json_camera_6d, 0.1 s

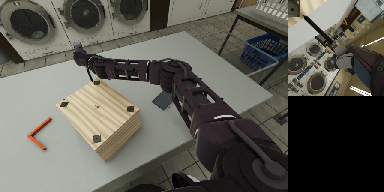R -273 -198 630, -18 -72 67, -97 23 -2, 0, tips 30 53 86, 16 30 60, 4 28 60, -7 25 56, -18 24 55. Base. Head -26 51. Camera 700, 0 -62 -78
{"arm": {"position": [-0.273, -0.198, 0.630], "rotation": [0.138, 0.658, 0.740, -0.974, 0.225, -0.018], "gripper": 0.000, "thumb": [0.030, 0.053, 0.086], "index": [0.016, 0.030, 0.060], "middle": [0.004, 0.028, 0.060], "ring": [-0.007, 0.025, 0.056], "little": [-0.018, 0.024, 0.055]}, "base": [0.000, 0.000, 0.000], "head": [-0.450, 0.897]}

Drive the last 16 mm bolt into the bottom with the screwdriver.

{"arm": {"position": [-0.273, -0.195, 0.633], "rotation": [0.140, 0.656, 0.742, -0.974, 0.226, -0.016], "gripper": 0.000, "thumb": [0.028, 0.056, 0.085], "index": [0.018, 0.039, 0.044], "middle": [0.004, 0.036, 0.047], "ring": [-0.008, 0.036, 0.046], "little": [-0.019, 0.033, 0.039]}, "base": [0.000, 0.000, 0.000], "head": [-0.448, 0.897]}
